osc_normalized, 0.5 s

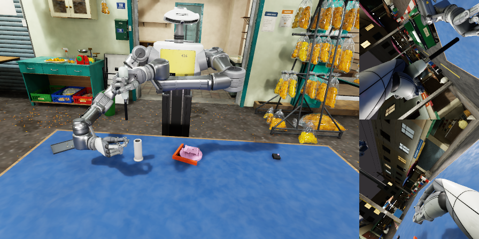R 664 -186 160, -29 95 7, 96 29 3, 0, tips 19 45 122, 20 56 123, 7 48 68, -11 46 60. L 727 -185 411, 99 -9 -10, 10 99 10, 0, tips 19 -51 133, 17 -65 134, 7 -41 79, -10 -36 73. Base. Camera 1391 39 628, -90 -1 -43, -3 100 5

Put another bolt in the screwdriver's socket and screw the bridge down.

[0.011, -0.006, 0.101, 0.204, 0.143, -0.106, 0.99, 0.000, 0.000, 0.000, 0.000, 0.000, 0.000, 0.000, 0.000, 0.000, 0.000, 0.000, 0.000, 0.000, 0.000, 0.000, 0.000, 0.000, 0.000, 1.00, 0.000, 0.000, 0.000, 0.000, 0.000, 0.000, 0.000, 0.000, 0.000, 0.000, 0.000, 0.000, 0.000, 0.000, 0.000]
